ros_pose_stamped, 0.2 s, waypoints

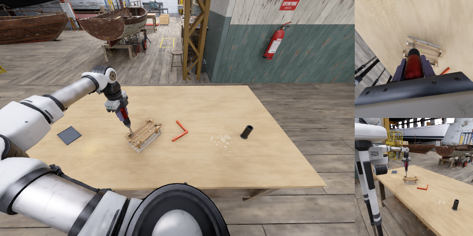R 687 279 244, 0 0 -100, 99 -15 0, 36. Base. Head 0 46. Camera 250 0 680, 69 0 -72, 0 -100 0
pose: {position: {x: 0.6873, y: 0.2791, z: 0.2439}, orientation: {x: -0.757, y: -0.653, z: 0.000, w: 0.000}}
gripper: {position: 0.0361}
base: {forward: 0.0000, left: 0.0000, turn_left: 0.000}
head: {pan: -0.001, tilt: 0.804}

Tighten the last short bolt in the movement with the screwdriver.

pose: {position: {x: 0.6873, y: 0.2792, z: 0.2421}, orientation: {x: -0.757, y: -0.653, z: 0.001, w: 0.002}}
gripper: {position: 0.0000}
base: {forward: 0.0000, left: 0.0002, turn_left: 0.000}
